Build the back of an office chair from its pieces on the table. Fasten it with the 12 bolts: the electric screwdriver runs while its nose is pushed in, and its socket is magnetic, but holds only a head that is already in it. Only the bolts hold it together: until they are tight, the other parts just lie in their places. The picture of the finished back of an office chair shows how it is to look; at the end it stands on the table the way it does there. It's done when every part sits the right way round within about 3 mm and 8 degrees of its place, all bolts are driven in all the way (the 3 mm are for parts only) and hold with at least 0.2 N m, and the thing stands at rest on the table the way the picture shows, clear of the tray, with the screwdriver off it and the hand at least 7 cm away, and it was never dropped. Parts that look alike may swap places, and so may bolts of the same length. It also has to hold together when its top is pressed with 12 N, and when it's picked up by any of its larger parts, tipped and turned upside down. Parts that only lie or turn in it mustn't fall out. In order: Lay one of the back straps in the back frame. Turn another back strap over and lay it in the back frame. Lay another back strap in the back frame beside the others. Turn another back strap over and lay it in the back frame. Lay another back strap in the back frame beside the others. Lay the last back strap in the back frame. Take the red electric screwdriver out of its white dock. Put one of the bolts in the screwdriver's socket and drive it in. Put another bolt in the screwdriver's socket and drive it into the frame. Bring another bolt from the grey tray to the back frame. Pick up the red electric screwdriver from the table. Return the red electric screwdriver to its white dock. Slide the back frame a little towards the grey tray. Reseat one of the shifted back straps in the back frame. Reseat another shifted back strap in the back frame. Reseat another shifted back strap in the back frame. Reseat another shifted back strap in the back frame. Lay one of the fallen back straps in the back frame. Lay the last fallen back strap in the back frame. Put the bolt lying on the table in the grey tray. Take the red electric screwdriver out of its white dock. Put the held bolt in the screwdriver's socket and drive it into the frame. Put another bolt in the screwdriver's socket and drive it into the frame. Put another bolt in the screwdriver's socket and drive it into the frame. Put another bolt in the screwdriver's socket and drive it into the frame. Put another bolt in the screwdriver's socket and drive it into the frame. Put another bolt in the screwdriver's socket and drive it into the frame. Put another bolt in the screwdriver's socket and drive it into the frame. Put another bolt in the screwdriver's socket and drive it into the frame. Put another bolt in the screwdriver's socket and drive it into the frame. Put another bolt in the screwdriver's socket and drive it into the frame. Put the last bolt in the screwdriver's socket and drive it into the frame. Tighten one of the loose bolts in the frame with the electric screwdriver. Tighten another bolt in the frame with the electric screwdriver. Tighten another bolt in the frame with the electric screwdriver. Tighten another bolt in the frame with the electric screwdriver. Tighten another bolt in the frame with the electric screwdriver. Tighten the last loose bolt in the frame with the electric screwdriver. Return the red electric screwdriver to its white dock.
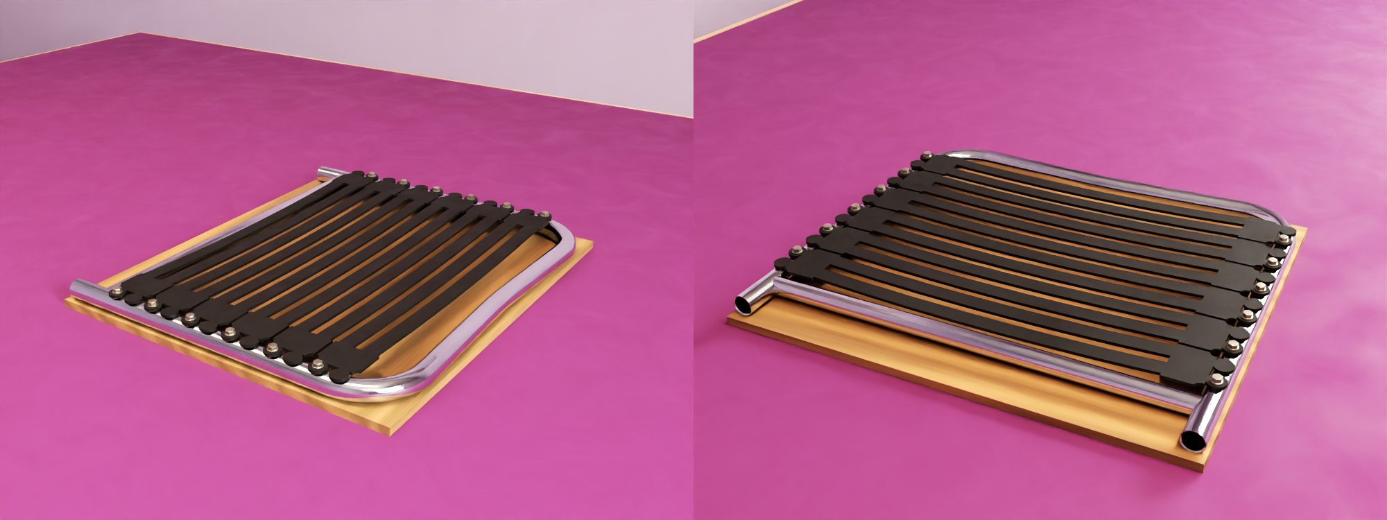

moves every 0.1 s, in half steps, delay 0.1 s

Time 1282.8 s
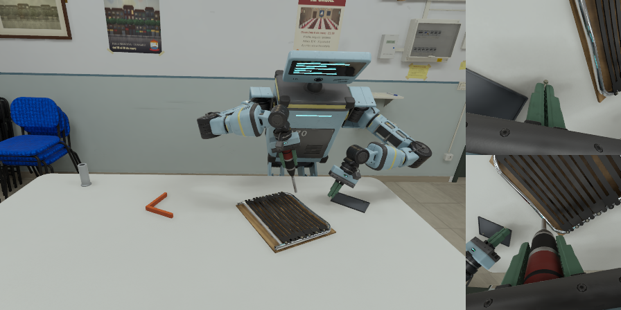C522 R566614496533594510406531516037e482583526 L615656506455588488415461535002e714613531

R562490471521536482500 L466488473443576515500
R554500478517528485500 L468486472441570513500e506486496
R541508487511518491500e517508487 L472490476447560510500
R528514496508510495500 L478492482456546507500
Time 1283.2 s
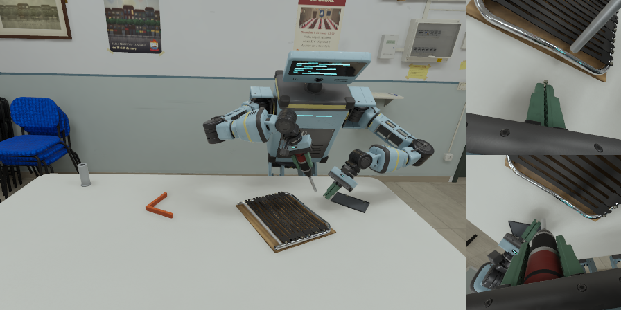C522 R579613491547587514418537543037e489586520 L608654500438576482453482587002e716611531

R514512499 L485494489468530505500
R506510502 L490496495480516504500
L496496498492506503500
R500500500500500498500
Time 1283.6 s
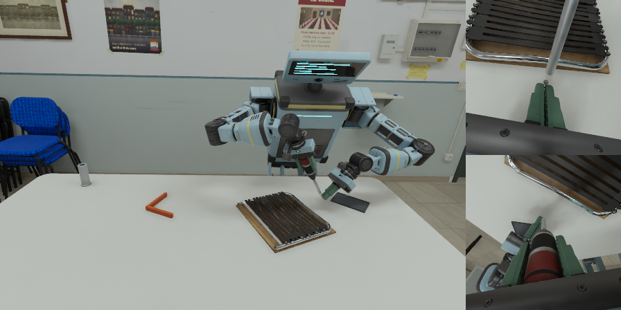C522 R582616491548586515420537547037e491587519 L605652497432570480472500596002e716610530

L500500500
hold
hold
hold
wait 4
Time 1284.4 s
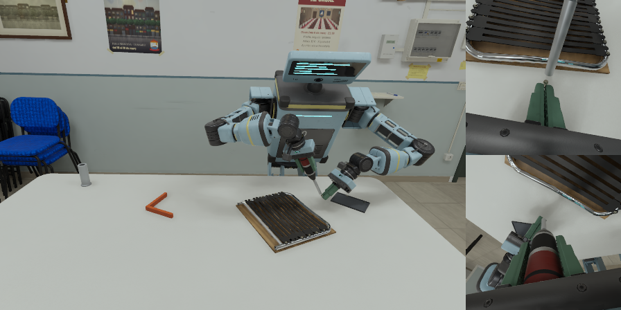C522 R582616490549586515420537547037e490588519 L605652497432570480472500596002e716610531

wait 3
R502502502
R506506504
R508510505 L500498500
R504508504
R502506502
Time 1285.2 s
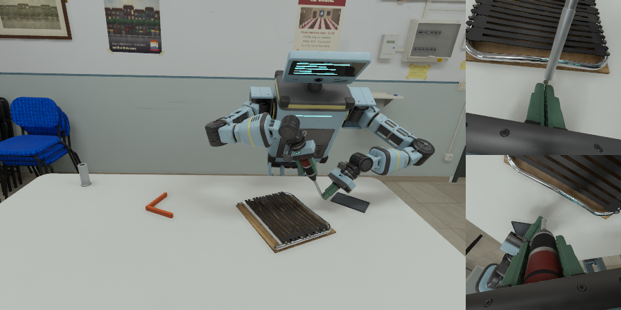C522 R583618491549586515420537547037e491588519 L605652497432570480472500596002e716610531

R500504502
R502502502486476497500 L500498500
R504502502467444493500
R506500502459426489500
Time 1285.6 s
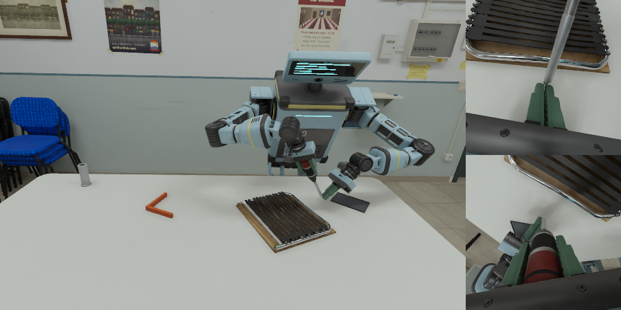C522 R583619491549586514417540539037e491589519 L605652497432571480472500596002e716610530

R506498502457422487500 L498498500
R506498502457422487500
R506498502455422488500 L498496500
R506498502455420486500e504504498
